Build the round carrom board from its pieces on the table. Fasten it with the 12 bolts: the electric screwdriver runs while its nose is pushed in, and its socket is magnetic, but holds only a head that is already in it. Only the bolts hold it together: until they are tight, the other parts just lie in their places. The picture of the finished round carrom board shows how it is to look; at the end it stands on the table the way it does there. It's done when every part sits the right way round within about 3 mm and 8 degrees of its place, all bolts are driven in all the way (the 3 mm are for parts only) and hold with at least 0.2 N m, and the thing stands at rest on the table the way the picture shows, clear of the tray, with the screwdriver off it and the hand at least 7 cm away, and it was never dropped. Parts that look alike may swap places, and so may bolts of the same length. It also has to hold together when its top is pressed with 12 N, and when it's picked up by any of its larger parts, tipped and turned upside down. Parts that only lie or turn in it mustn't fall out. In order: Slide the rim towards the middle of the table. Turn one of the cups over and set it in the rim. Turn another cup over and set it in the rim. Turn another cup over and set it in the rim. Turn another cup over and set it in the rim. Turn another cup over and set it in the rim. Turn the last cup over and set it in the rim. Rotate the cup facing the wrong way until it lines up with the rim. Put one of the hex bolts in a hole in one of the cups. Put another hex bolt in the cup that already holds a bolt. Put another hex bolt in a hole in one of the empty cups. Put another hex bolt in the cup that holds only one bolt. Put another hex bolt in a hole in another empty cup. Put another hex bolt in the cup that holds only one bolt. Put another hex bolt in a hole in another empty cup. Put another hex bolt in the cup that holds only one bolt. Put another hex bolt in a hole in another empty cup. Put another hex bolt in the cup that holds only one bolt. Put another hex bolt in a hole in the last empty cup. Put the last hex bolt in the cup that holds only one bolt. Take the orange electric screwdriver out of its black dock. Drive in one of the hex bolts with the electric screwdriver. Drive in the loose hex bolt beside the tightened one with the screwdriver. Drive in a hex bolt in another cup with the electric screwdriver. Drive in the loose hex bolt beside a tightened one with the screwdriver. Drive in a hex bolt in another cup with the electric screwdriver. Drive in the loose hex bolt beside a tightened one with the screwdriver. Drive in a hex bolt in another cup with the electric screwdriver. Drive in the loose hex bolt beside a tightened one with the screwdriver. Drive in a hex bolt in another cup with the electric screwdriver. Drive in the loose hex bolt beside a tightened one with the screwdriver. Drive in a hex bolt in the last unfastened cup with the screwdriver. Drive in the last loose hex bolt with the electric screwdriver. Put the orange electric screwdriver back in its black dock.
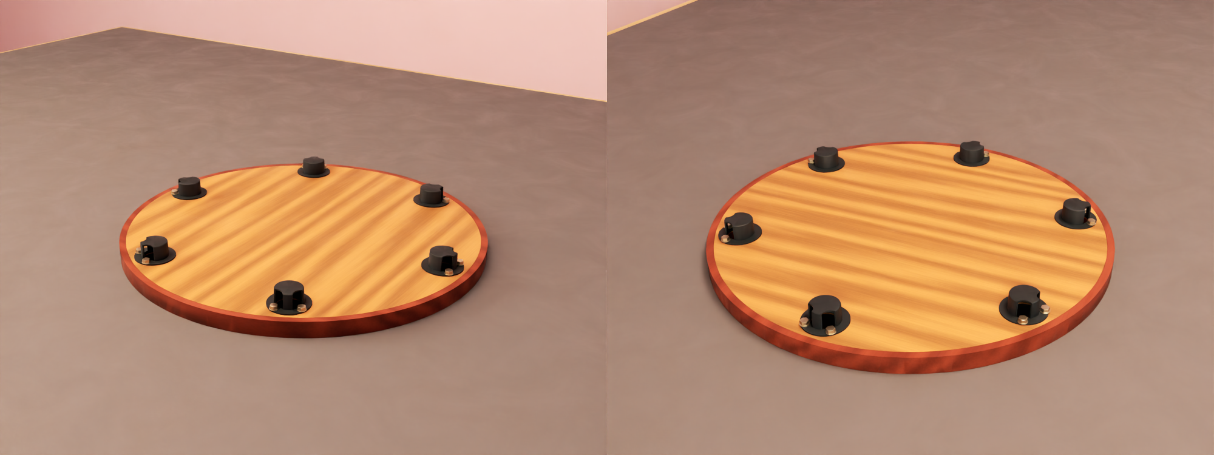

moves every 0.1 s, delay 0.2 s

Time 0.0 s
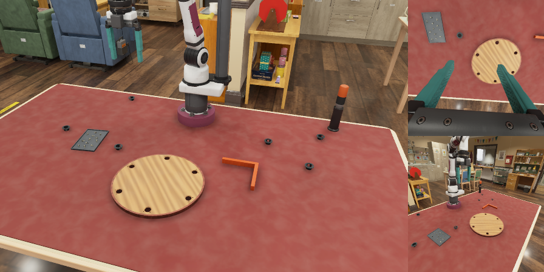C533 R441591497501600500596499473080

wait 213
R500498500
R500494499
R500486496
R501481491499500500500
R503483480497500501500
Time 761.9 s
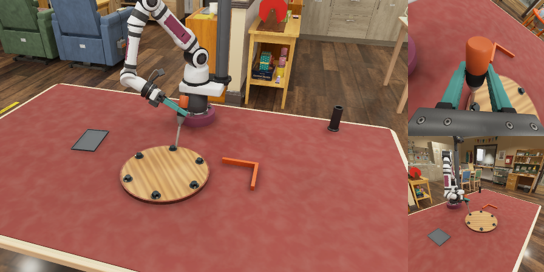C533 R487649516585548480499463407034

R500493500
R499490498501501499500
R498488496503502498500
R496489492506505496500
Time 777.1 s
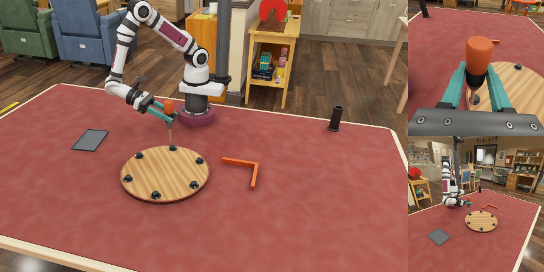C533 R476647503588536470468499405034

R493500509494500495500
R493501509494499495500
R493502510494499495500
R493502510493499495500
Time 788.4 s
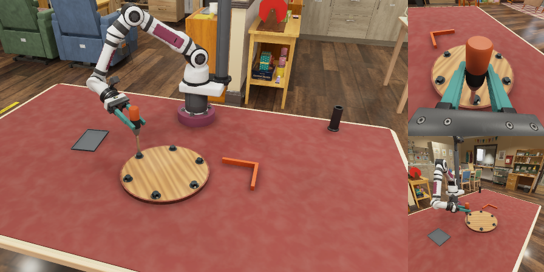C533 R446648489569536437433500426034

hold
hold
hold
R500503500
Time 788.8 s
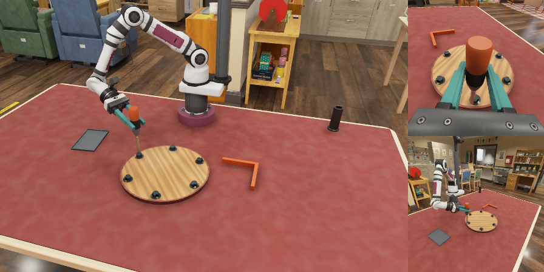C533 R446648489569536437433500426034

hold
hold
hold
hold
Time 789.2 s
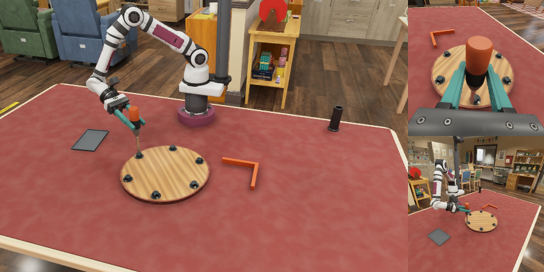C533 R446648489569536437433500426034

hold
hold
hold
R500503500
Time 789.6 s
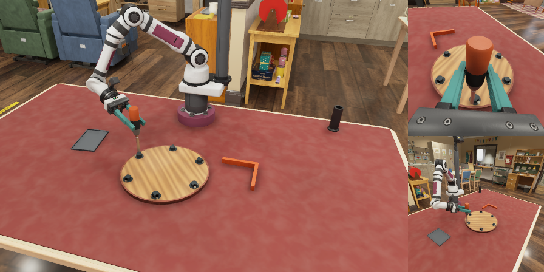C533 R446648489569536437433500426034

hold
hold
hold
hold
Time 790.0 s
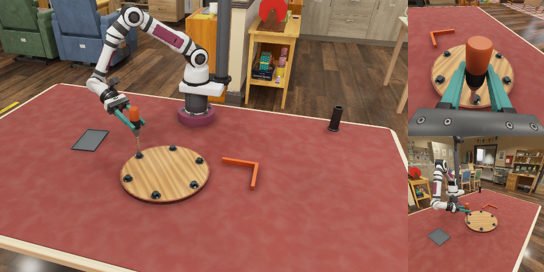C533 R446648489569536437433500426034

hold
hold
hold
hold
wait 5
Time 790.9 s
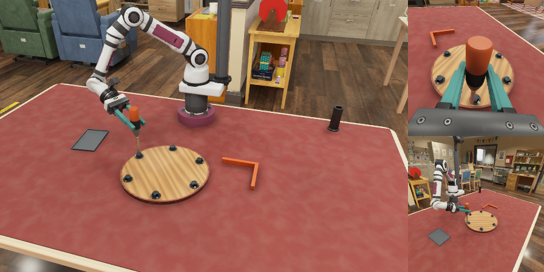C533 R446648489569536437433500426034

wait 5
R500500501499500501500
R501499502
R500499503498500501500
R500500505498500500500
R499501507496500499500
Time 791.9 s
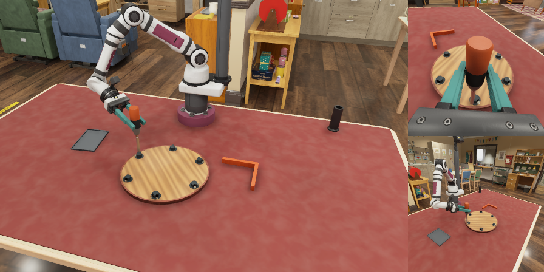C533 R446647490569535436432498426034

R498501509494500499500
R498501512493499499500
R498501513492499499500
R498501513492499500500
